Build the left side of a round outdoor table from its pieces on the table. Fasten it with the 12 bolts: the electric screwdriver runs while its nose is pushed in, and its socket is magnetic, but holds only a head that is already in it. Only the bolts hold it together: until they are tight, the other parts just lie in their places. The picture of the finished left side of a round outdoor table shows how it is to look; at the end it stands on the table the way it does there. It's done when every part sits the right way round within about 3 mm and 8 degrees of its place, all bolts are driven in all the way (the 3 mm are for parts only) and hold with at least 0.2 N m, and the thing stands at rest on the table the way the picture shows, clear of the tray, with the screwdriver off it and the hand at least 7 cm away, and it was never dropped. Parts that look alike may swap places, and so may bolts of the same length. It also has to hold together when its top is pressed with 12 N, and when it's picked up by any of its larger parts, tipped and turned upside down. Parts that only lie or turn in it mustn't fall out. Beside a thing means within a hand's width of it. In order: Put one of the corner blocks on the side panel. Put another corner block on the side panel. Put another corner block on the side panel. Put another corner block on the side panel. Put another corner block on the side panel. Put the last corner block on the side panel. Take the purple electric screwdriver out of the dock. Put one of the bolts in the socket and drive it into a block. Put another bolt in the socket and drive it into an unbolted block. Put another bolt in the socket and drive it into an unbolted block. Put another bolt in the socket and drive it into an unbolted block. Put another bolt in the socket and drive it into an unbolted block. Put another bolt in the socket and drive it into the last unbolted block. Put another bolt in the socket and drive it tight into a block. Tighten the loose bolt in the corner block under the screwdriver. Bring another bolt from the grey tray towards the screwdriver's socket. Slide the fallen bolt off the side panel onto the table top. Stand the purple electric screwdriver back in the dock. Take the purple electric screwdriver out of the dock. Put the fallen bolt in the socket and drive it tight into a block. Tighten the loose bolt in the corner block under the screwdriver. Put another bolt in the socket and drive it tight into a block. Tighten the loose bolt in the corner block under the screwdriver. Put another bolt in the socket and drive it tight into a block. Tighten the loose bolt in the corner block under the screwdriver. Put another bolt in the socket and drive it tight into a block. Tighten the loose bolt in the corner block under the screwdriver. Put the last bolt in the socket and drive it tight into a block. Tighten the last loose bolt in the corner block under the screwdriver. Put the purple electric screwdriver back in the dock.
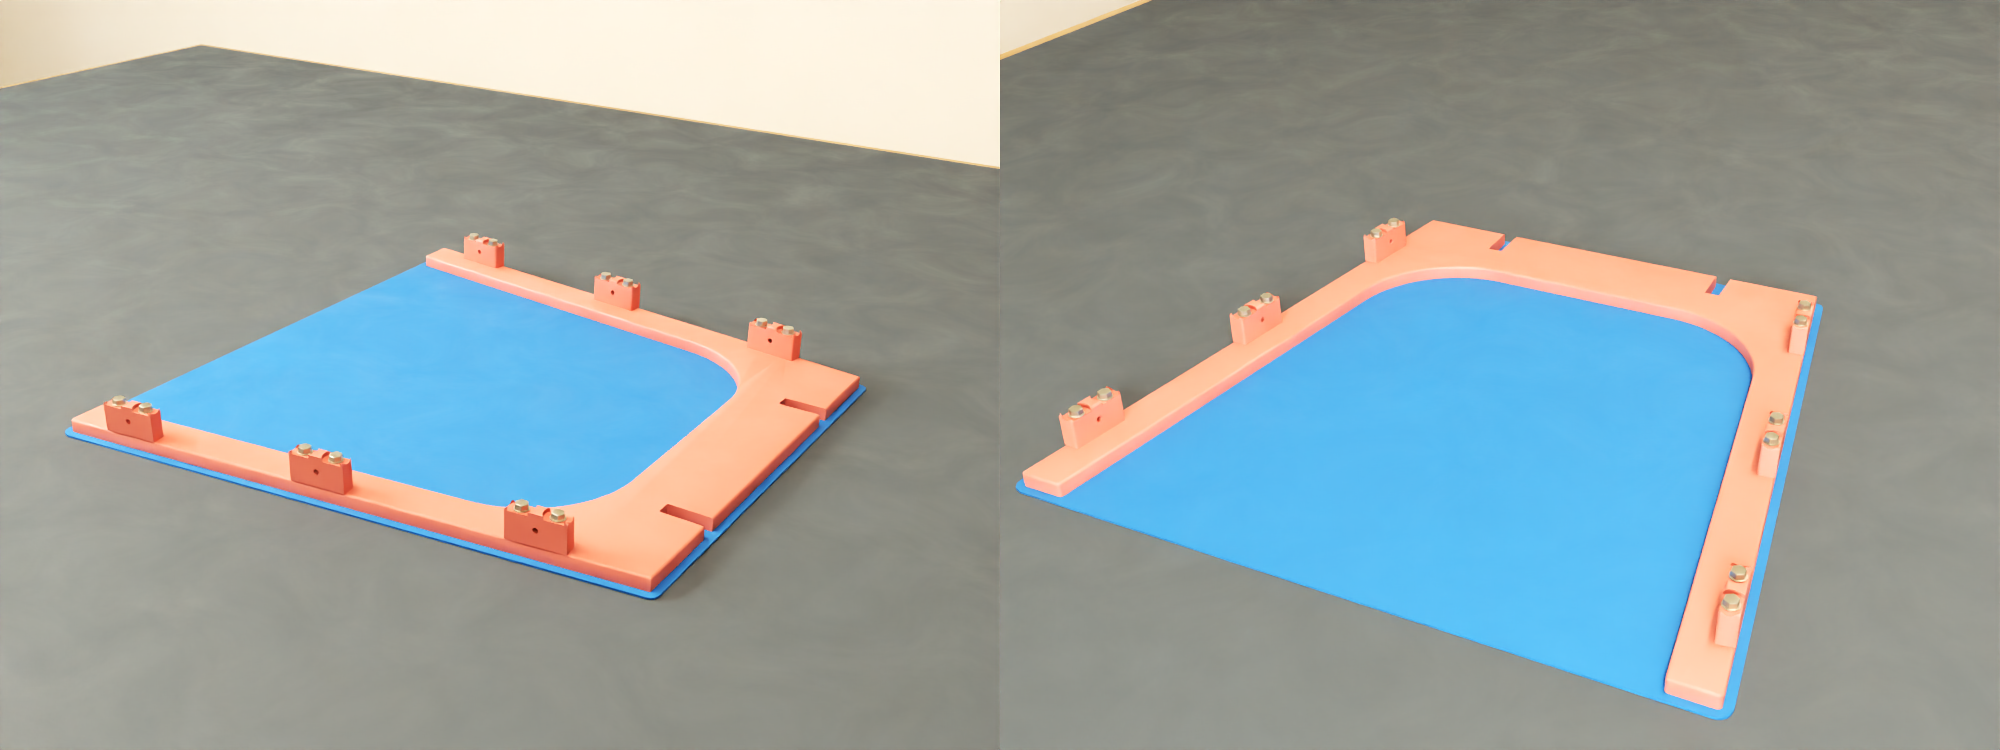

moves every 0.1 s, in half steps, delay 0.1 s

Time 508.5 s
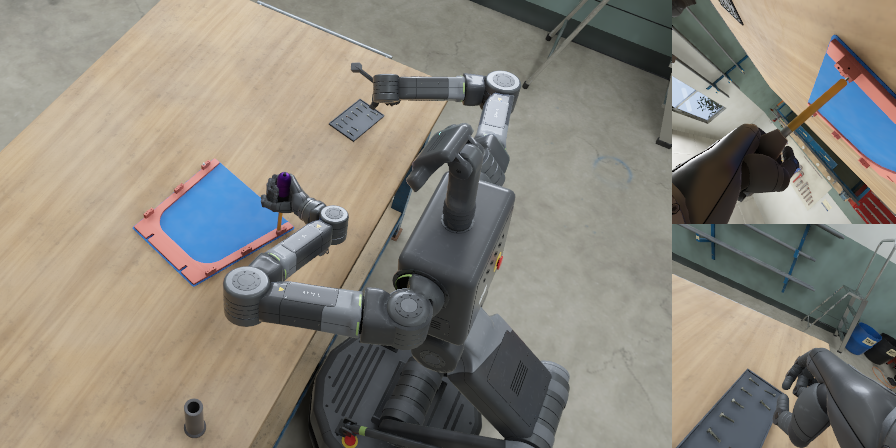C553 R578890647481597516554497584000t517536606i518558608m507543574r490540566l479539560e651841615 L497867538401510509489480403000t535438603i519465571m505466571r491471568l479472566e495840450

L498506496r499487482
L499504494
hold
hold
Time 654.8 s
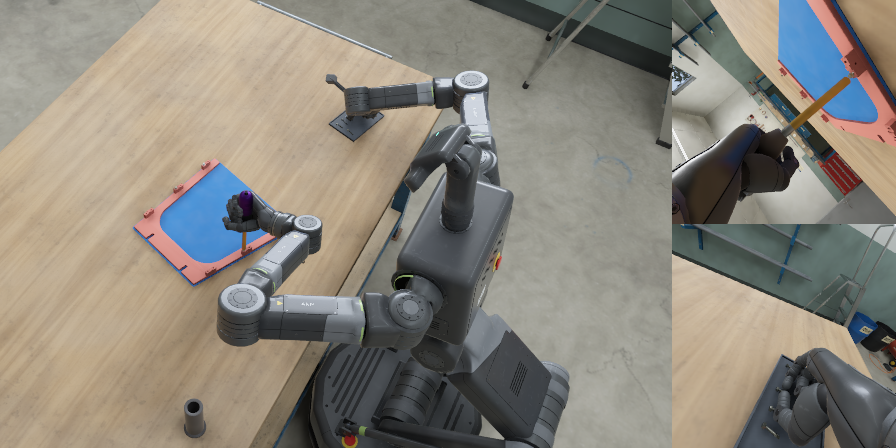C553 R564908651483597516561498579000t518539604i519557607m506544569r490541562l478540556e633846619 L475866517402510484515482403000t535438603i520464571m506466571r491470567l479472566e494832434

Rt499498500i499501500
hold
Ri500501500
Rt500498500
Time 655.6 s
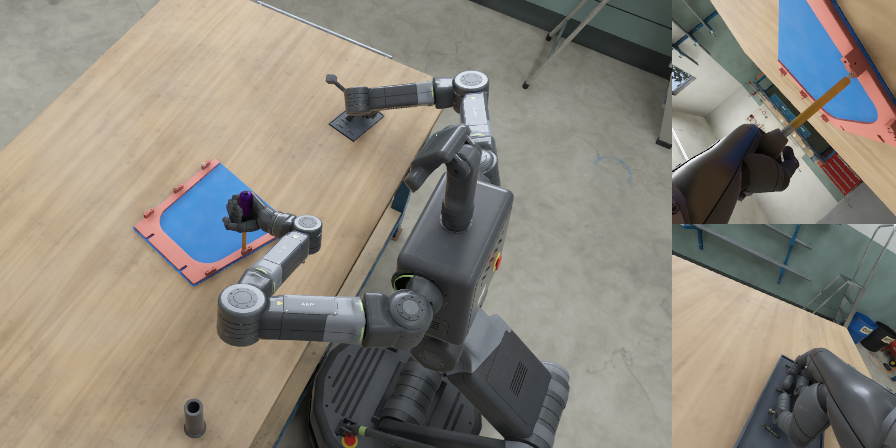C553 R564908651483597516561498579000t518536604i519558606m506544569r490541562l478540556e633846619 L475866517402510484514482403000t535438603i520464571m506466571r491470567l479472566e494832434

Ll500489482
hold
Lm499490485
R501492498t500500501
R503480497
R505466497t500499502i499501501m500500505r500499504l501500504 Ll499489482
R509460492t500502500i500498500m500500504r500499502l501500503
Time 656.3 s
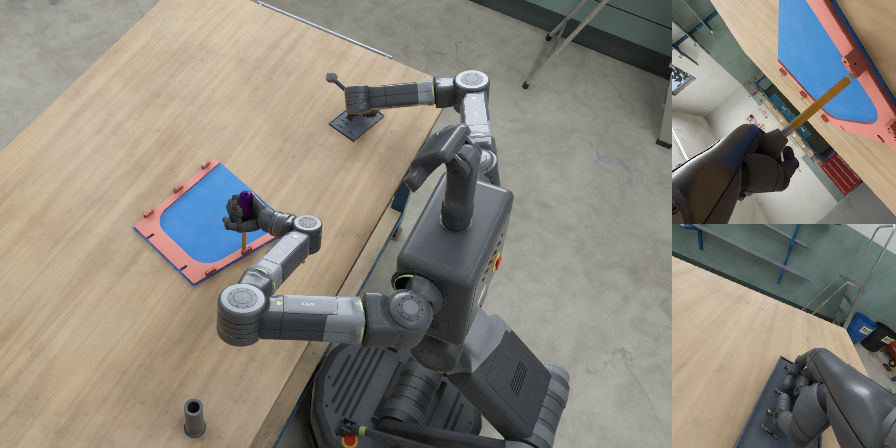C553 R564907651483597516561498579000t518536604i519558606m506544569r490541562l478540556e634845619 L475866517402510484514482403000t535438603i520464571m505466571r491470567l479471566e494832434

R510464490t500505498i500495498m500501500r500500499l501500500
R510472490t501507497i501493497m500500497r500500497 Lr499487483
R506482492t500498502i500501502m500500502r500500502l500500501 Lm500489485
R505490494i499504503r500500502l500500502
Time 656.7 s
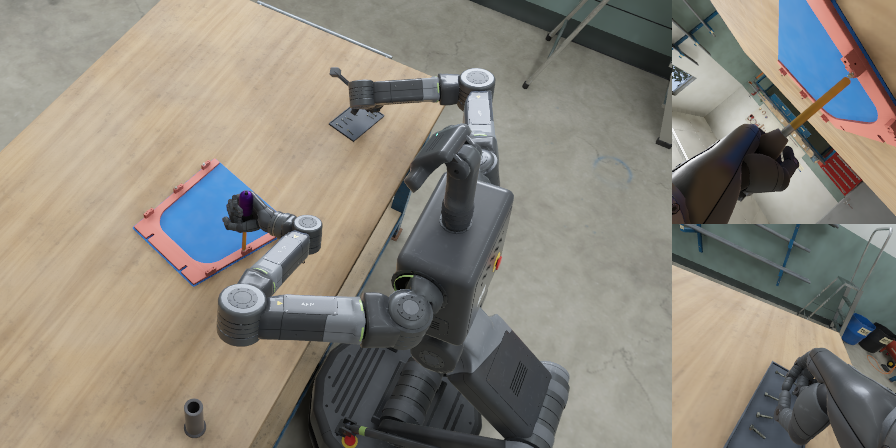C553 R566900649483597517561497579000t518541603i519554605m506544570r490540562l479539557e636843619 L475866517402510484514482403000t535438603i519464571m505466571r491470567l479472566e494832434

Rm500499503r500500502
R503496497m500500501r500500501l500500501 Lm501490485
hold
Rr500500501
hold
Li502492485
Ll499490482
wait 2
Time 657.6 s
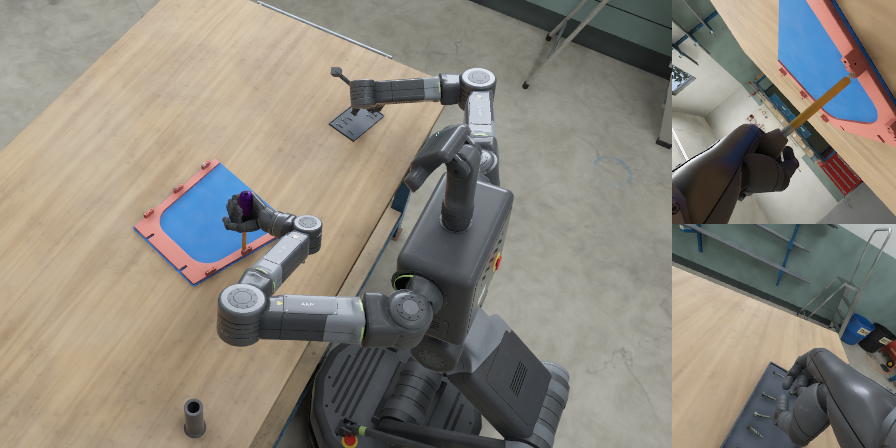C553 R566899649483597516561497579000t518535607i518558608m506543574r490540566l478539559e637843619 L475866517402510484514482403000t535438603i520464571m505466571r491470567l479472566e494832434

hold
hold
Lm500489485
hold
hold
hold
hold
Lm499489485
Li501492485
hold
hold
hold
Ll499489482
hold
hold
Lm500489485
hold
hold
hold
hold
Lm501489485
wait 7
Lm500489485
hold
hold
hold
hold
Lm499489485r498488482
hold
hold
hold
hold
hold
hold
Lm500489485r499487483l500489482
hold
hold
hold
Lm501489485
hold
Ll499489482
hold
Li501492486
hold
hold
hold
hold
Lm500489485
hold
hold
hold
hold
hold
hold
Lm499489485
Ll498490483
Lr499487484
hold
hold
Ll499489483
Li502492485
Lm500490485
Ll499489482
hold
Lr498487483
Lm500489485
hold
hold
hold
hold
hold
Lm501489485
hold
hold
Ll500489482
hold
Li501492486
Lr499487483
Lm500490485
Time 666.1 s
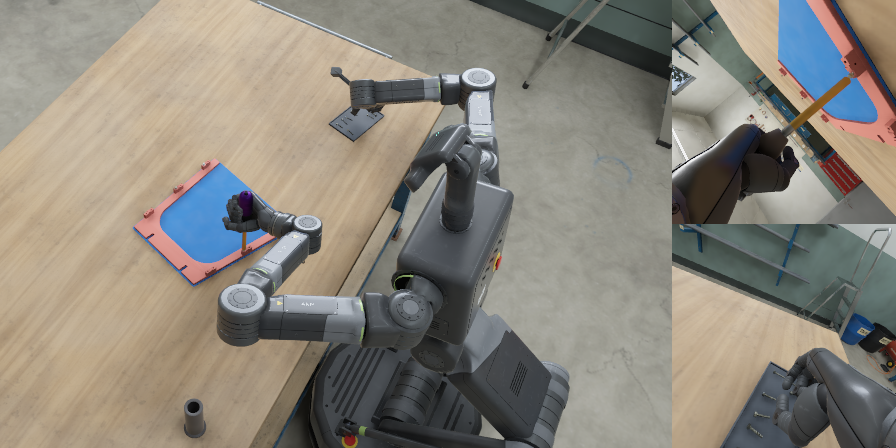C553 R566899649483597516561497579000t518535607i518558608m506543574r490540566l478539559e637843619 L475866517402510484514482403000t535438603i520464571m506466571r491470567l479472566e494832434

Ll499489482
hold
hold
hold
hold
hold
Lm499489485l499490482
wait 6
Li501492485m500489485
hold
hold
hold
hold
hold
Lm501489485
hold
R500498497500498500500
R497504500500496500500
R492512504500492500500
R491516505502492501500
R491516505502492501500
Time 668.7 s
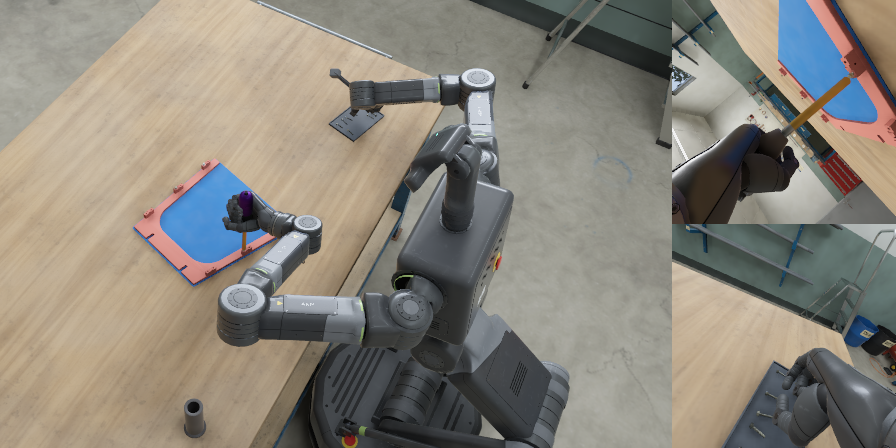C553 R565901650482597516558498581000t518535607i518558608m506543574r490540566l478539559e637843618 L475866517402510484514482403000t535438603i520464571m506466571r491470567l479472566e494832434

R493512505502494501500
R496508502500496500500 Lr498487483
R497502500 Lm500490485
R498500499500498500500
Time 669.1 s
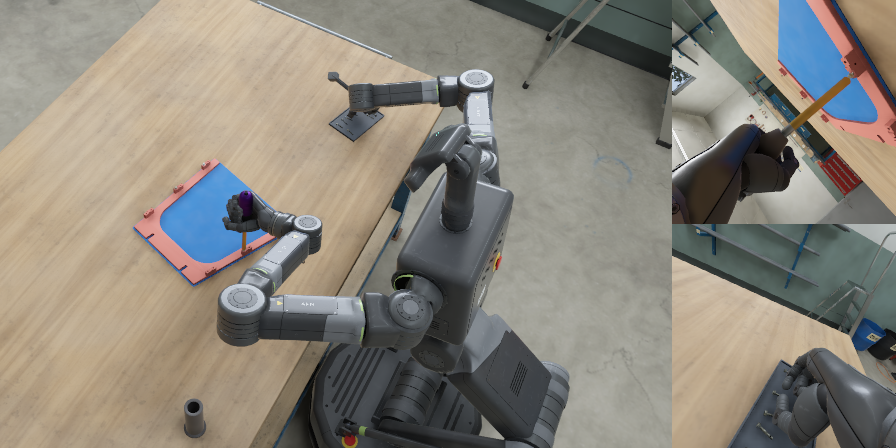C553 R564904651481597515555498583000t518535607i518558608m506543574r490540566l478539559e636844618 L475866517402510484514482403000t535438603i520464571m506466571r491470567l479472566e494832434

R501504498
R501508498
R501510498
R500508497
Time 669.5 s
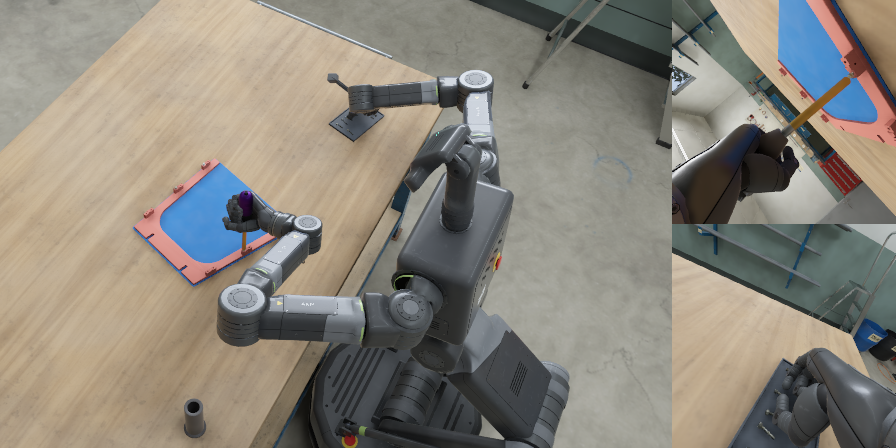C553 R564906651481597515555498584000t518535607i518558608m506543574r490540566l478539559e636845618 L475866517402510484514482403000t535438603i520464571m506466571r491470567l479472566e494832434

R501508498
R501508498
R501510498 Lm499489485
R503510497 Ll499489482
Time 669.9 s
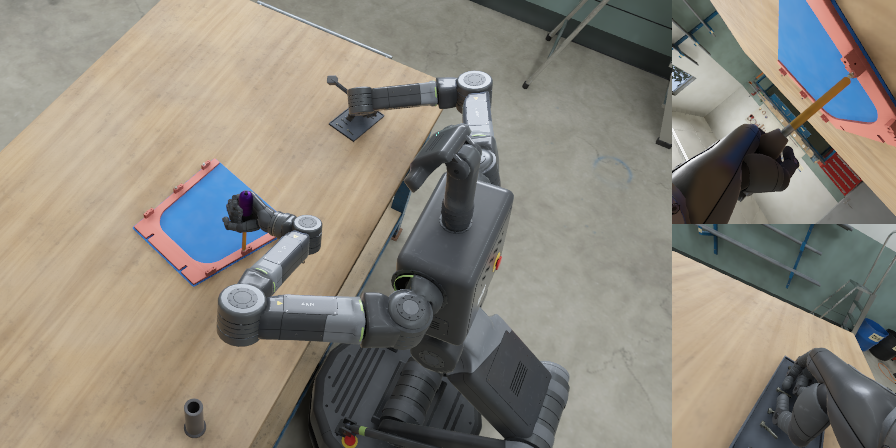C553 R564907651481597515555498584000t518536606i518558608m506543574r490540566l478539559e636845618 L475866517402510484514482403000t535438603i520464571m506466571r491470567l479472566e494832434

R503512497 Li502492486
Ri500499500
R503512497t500502499i501496498m500500499r500500499
Rt500505498i501493497m500500497r500500497l501500497
Rt500507497i501492496 Lm500489485
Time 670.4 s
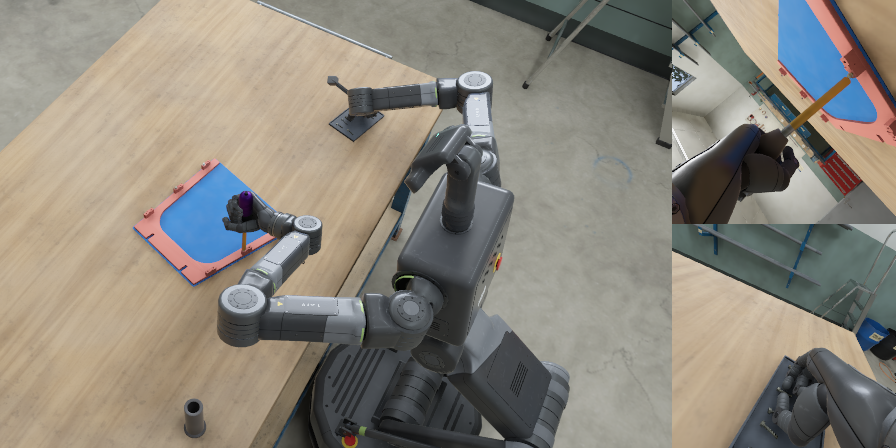C553 R564908651480597515555498584000t518537605i519557607m507543574r490540566l478539559e636846618 L475866516402510484514482403000t535438603i520464571m505466571r491470567l479472566e494832434

Rt500507497i501492496m500500497r500500497
Rt500504499i501496499m500500497r500500497l501500498 Lr499487483
Rt500507497i501493497m500500497l500500498
Rt501512493i502488493m500500497r500500497l500500498
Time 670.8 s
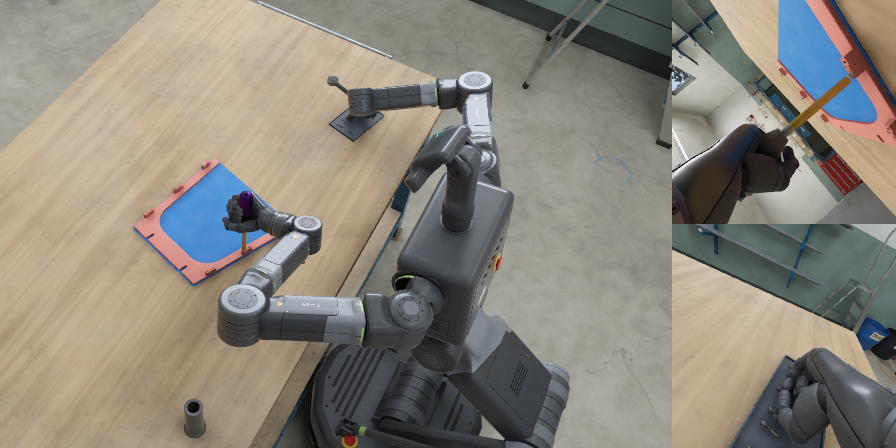C553 R564908651480597515555498584000t519540604i519553606m507543570r490540562l479539556e636846618 L475866516402510484514482403000t535438603i520464571m505466571r491470567l479472566e494832434

Rt502513492i503488492m500500497r500500497l500500498 Lm501489485
Rt502515492i503486492m500500497l500501498
R501508498m500500497r500501497l500501498
Rl500501498
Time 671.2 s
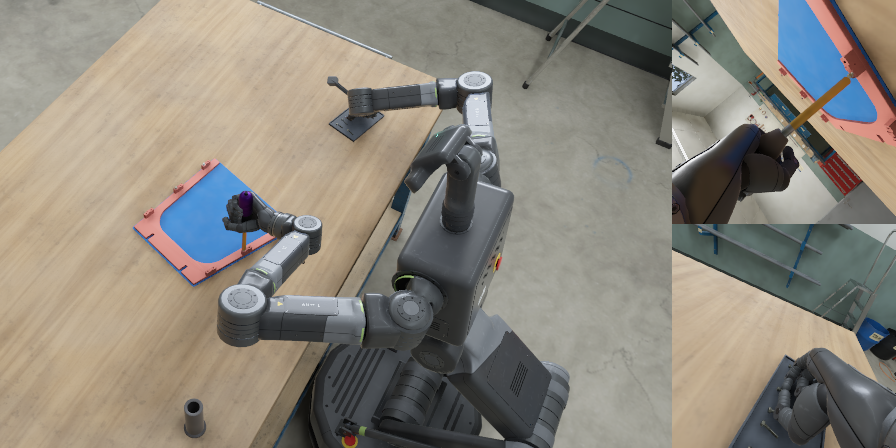C553 R564908651481597515555498584000t519541604i519553606m507544566r490540559l479540553e636846618 L475866516402510484514482403000t535438603i520464571m506466571r491470567l479472566e494832434

Rm500501498
Rt502515491r500501499l500501499 Li501492485
hold
Rm500501499r500502499
Lm500489485
Ll500489482
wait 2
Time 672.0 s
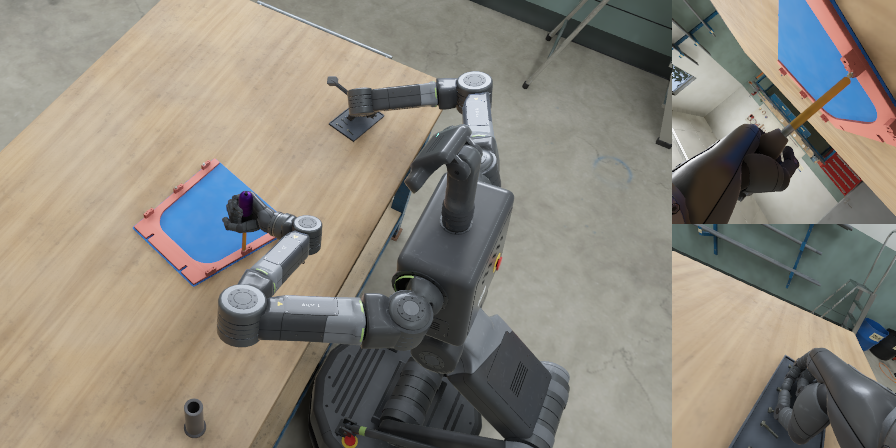C553 R564908651481597516555497584000t518541604i519553606m507545563r490543556l478541551e636846618 L475866516402510484514482403000t535438603i520464571m506466571r491470567l479471566e494832434

hold
R501508498 Lm499490485
R501500498 Ll499489482
R501494498
R501484498
R503476497t502515490e502486501
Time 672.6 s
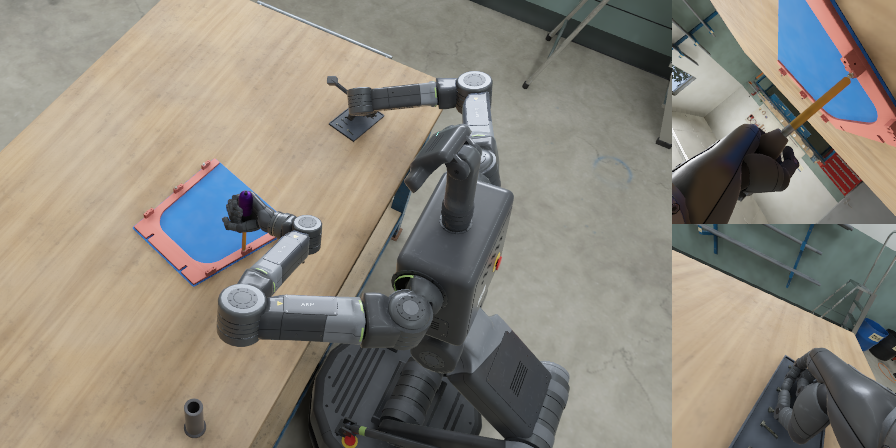C553 R564908651481597515555498584000t518541605i519553607m507545563r490543556l478541551e636846618 L475866517402510484514482403000t535438603i520464571m505466571r491470567l479472566e494832434

R503474497i503486490
R501480496
hold
R500494497t502515489i503488492 Lm500489485l499490482
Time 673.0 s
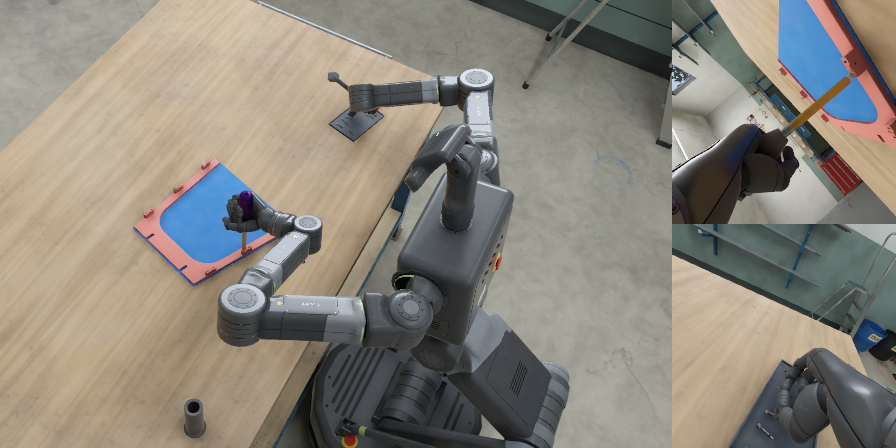C553 R564904651481597515555498584000t519542605i520551605m507545563r490543556l478541551e636844619 L475865517402510484514482403000t535438603i520464571m505466571r491470567l479472566e494831434

Rt502516490i503487491r499500500
R501496498
Ri503486491
Rt502516489
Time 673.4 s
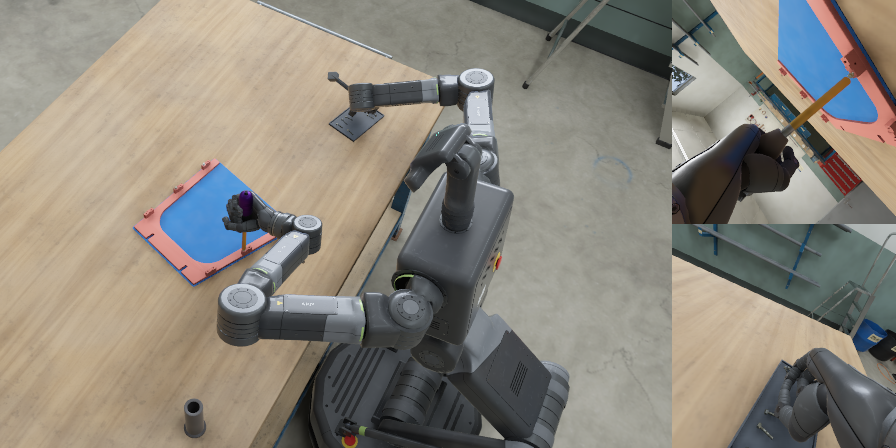C553 R564904651481597515555498584000t518543605i519551606m507545563r490543556l478541551e636844619 L475866517402510484515482403000t535438603i520464571m505466571r491470567l479472566e494831434

Ri503485490 Lm501489485
Rt502517488
Ri503485489
hold
Rt502516489i503485490
Rt501511492i502491493m500499503r500499502l500500501
Rt500502497i500498498m500499506r500498507l501499503
Rt499492501i499508501m499499510r500498506l501498507
Rt499492501i499509501l500499504 Lm500489485
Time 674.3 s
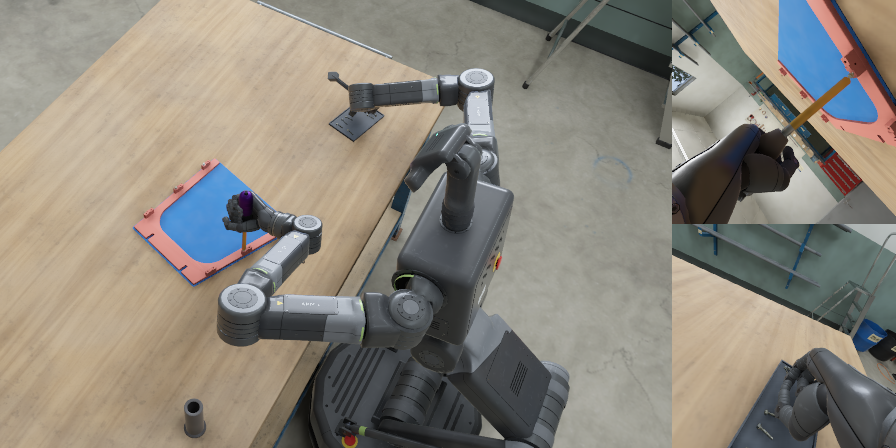C553 R564904651481597515555498584000t518543606i519551607m507544565r490541558l478541552e636844619 L475866517402510484514482403000t535438603i520464571m506466571r491470567l479472566e494831434

Rt499493501m500501504r500500502l500499502 Lr498488482
Rm500500502r500500502l500500502
hold
Rt500498500i499501500r500500502 Ll499489482
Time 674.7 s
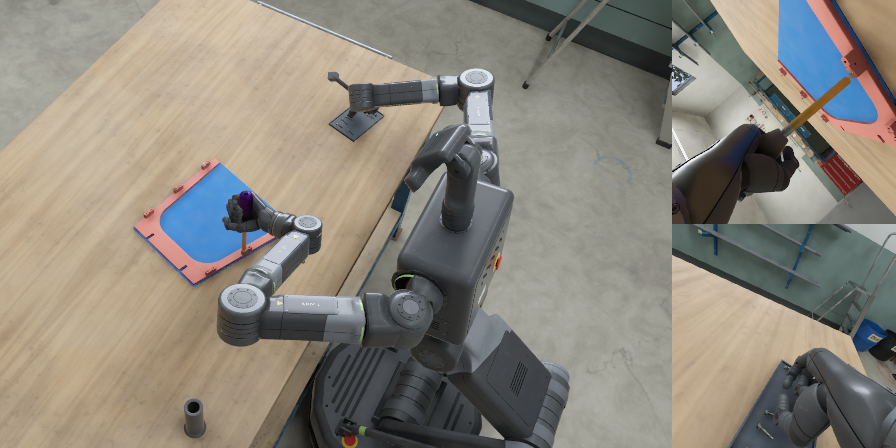C553 R564904651481597515555498584002t517535607i518559608m506544573r490540564l478539558e636844619 L475866517402510484514482403000t535438603i520464571m506466571r491471567l479472566e494831434

Rm500500501r500500502l500500501
Ri500501500 Lm499489485r499487483
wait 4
Lr498486485
Lm500490485
Rt501501500
R504490495t501504498i500497498m500500499l501500500
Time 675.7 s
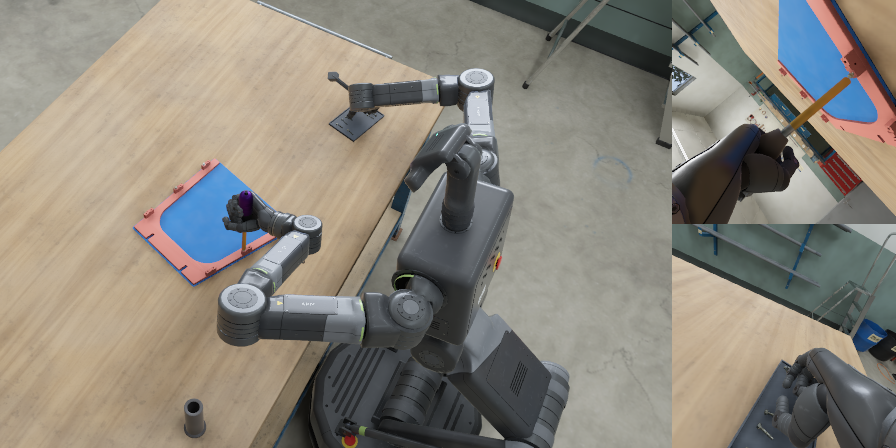C553 R564904651481597515555498584004t517533607i518560608m506544574r490540566l478539559e636844619 L475866517402510484514482403000t535438603i520464571m505466571r491471566l479472566e494831434

R509484492t501508497i501493497m500500497r500500497l501500498
R512478492t501511494i502490495 Lm501490485
R512478492t501510495i502491496m500500497l501500497 Lr499486485
R511482493t501506497m500500497r500500497l501500498
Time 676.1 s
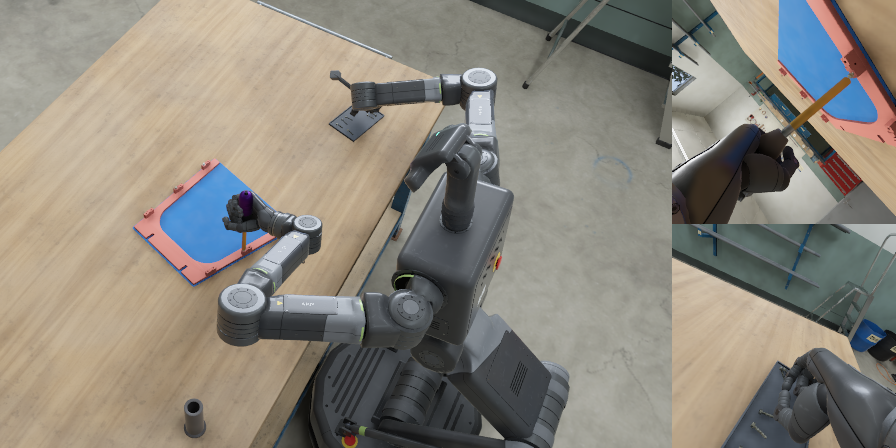C553 R565901650481597515555497584000t518541603i520553604m506544571r490540563l479540557e638843618 L475866517402510484514482403000t535438603i520464571m505466571r491471566l479472566e494831434

R507488495t499494503i498505504m500500502r500500502l500500502 Lr499486486
R504492495t499494503m500500504r500500502
Ri499505503
Rr500500502l500500502
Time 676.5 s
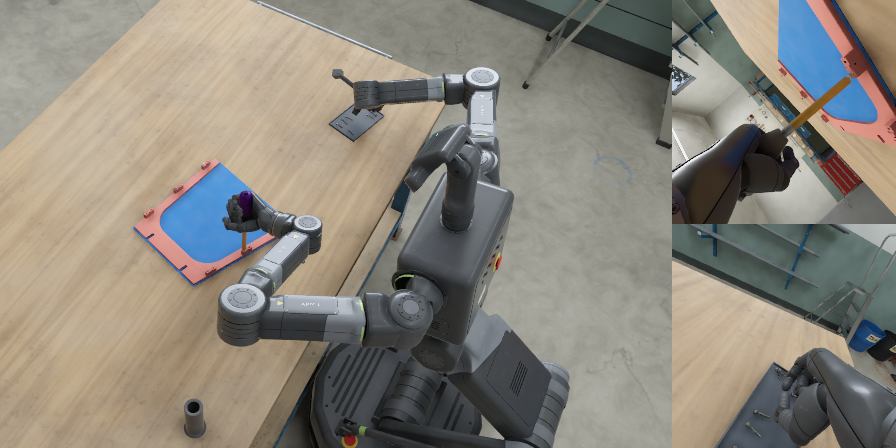C553 R566899649481597515555498584000t518537606i518557608m506544573r490540564l479539558e639842618 L475866517402510484514482403000t535438603i520464571m506466571r491470568l479472566e494831434

hold
hold
Ll500489482
Lr498487484
Lm500490485
hold
hold
Ll499489482
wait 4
Lm499490485
hold
hold
hold
Lr499487483l499490482
hold
Lm500490485
hold
hold
hold
Lm501489485
hold
hold
hold
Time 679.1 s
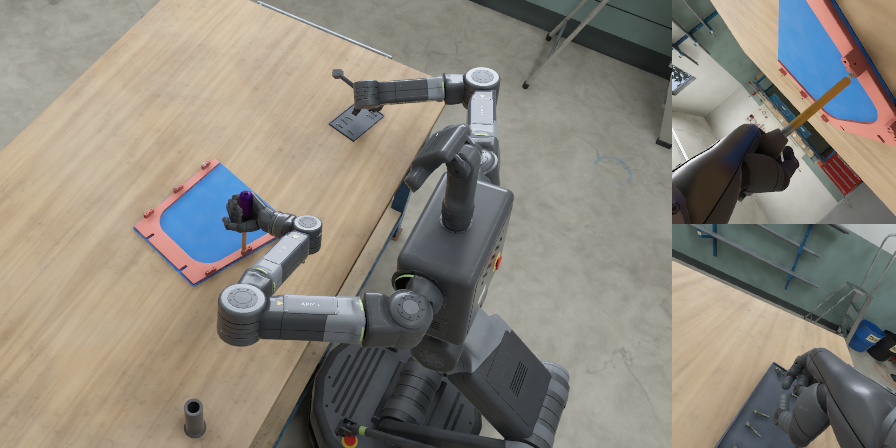C553 R566899649481597515555498584000t517536606i519558608m506544574r490540566l479539560e639842618 L475866517402510484514482403000t535438603i520464571m505466571r491470567l479472566e494831434

hold
hold
hold
hold
hold
Lm500490485
Ll499489482
hold
hold
hold
hold
Li502492486m499489485
hold
Lr498488483
hold
hold
hold
hold
Li501492486m500489485
hold
hold
hold
hold
Lm501489485r499487483
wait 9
Lm500490485
hold
hold
Ll500489482
hold
hold
Ll499489482
Li501492485
Lm499489485
hold
hold
hold
hold
hold
R499496494 L501494496
R494496488503496500500 L501482496m500489485
R488496483503494500500 L501472496
R485496477500490500500 L500466497
R485496477500490500500 L500468497
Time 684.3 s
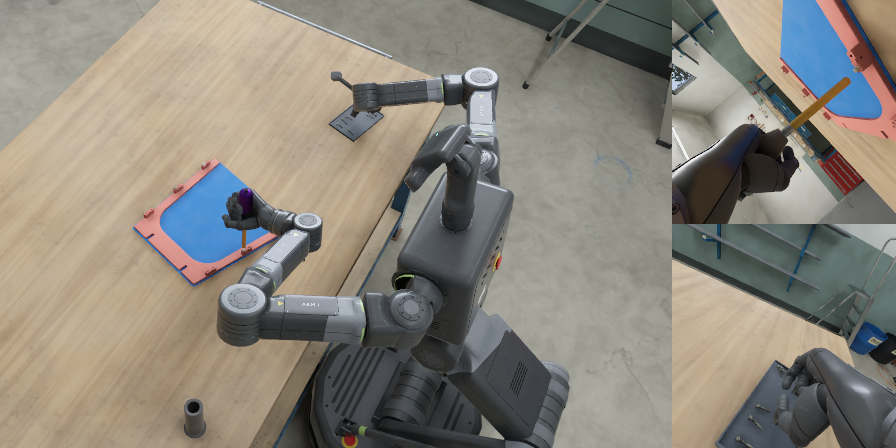C553 R565899647481597516552497585000t517536606i519558608m506544574r490540566l479539560e639842618 L475862516402510484514482403000t535438603i520464571m505466571r491470567l479472566e494830433

R490496481500492500500 L501474498m501489485
R493496489 L501482498
R497498495500498500500 L501488498
R498498496 Li502492485
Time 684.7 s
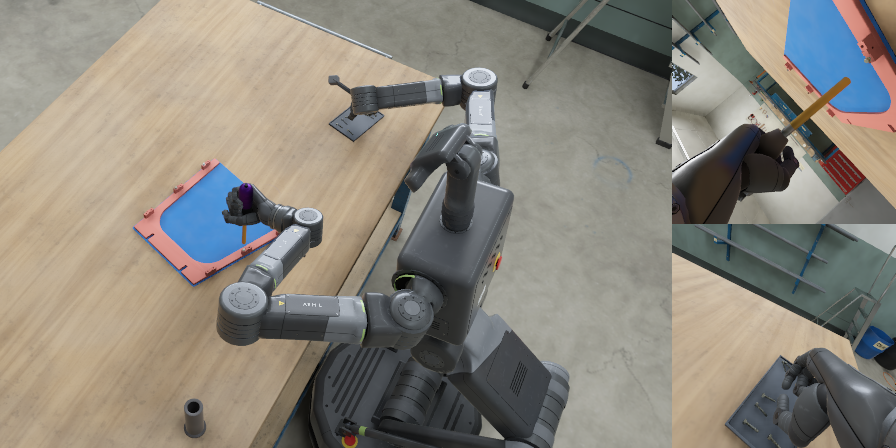C553 R563899644480597515548497587000t517536606i519558608m506544574r490540566l479539560e638843618 L475858516402510484514482403000t535438603i520464571m506466571r491470567l479472566e494828433

L501494498r499488482
hold
Ll498489483
hold
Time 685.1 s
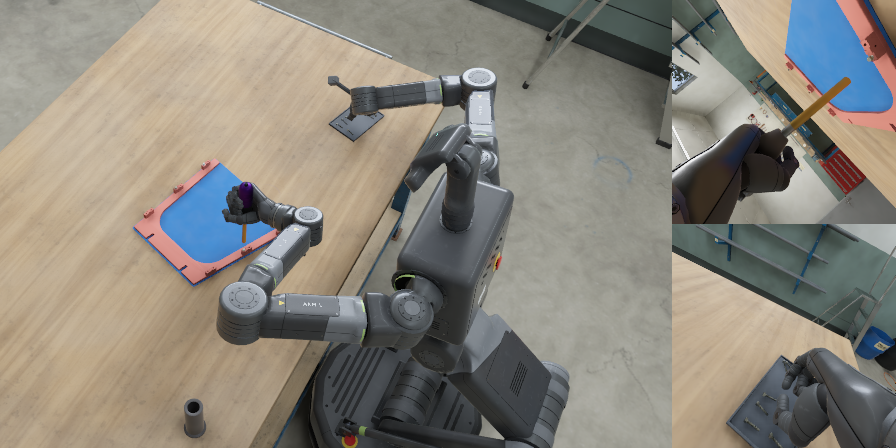C553 R562899644480597514548497588000t517536606i519558608m506544574r490540566l479539560e637843618 L475858517402510484514482403000t535438603i520464571m506466571r491471566l479472566e494827433

hold
Lm500490485r498487484
hold
Lr498486485l499490482
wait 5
Lm499490485r498486486
hold
Li501492485l500489482
hold
hold
Lm500490485r499486486
hold
Ll499490482
